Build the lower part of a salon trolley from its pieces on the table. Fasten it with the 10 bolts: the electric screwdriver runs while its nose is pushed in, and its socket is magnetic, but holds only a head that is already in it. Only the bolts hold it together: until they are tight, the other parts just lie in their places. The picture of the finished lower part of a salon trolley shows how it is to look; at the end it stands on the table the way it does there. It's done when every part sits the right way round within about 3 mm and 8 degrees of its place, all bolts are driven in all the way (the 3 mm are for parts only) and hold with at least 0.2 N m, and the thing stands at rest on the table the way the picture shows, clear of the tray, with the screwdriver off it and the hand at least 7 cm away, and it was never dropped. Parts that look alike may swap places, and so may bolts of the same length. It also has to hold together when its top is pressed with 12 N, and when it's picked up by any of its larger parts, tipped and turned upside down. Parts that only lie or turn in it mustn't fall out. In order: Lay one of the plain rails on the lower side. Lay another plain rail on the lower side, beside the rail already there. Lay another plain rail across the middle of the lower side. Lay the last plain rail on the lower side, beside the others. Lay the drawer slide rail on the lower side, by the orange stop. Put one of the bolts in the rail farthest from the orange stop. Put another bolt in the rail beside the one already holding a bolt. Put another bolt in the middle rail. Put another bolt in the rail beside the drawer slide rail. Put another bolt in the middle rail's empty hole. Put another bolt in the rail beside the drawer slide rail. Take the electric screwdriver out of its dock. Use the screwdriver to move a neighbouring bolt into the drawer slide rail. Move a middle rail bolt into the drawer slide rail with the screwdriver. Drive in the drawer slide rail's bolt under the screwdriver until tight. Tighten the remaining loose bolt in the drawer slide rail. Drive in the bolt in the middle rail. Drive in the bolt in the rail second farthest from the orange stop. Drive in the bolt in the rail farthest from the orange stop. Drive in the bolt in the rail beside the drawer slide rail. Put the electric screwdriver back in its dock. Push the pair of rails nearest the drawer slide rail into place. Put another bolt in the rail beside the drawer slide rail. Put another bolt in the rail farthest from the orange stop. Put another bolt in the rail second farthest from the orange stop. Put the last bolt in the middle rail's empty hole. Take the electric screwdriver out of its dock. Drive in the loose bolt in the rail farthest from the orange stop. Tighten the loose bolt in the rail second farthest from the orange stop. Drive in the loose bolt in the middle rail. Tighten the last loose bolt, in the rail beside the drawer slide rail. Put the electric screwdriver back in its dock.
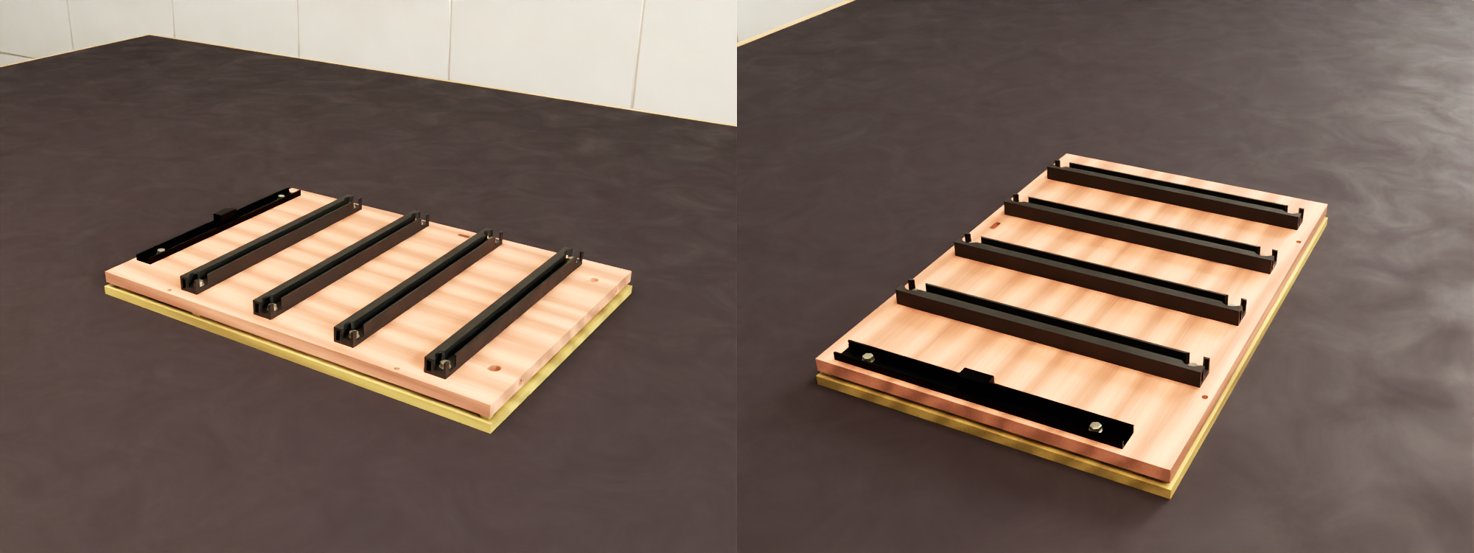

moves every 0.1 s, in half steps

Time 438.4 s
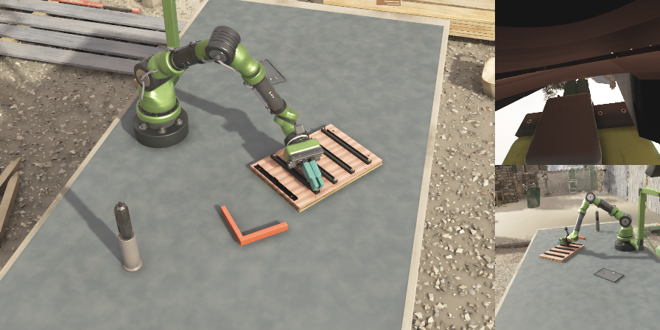C541 R542791557535538415592500538005e480704595

hold
hold
hold
hold
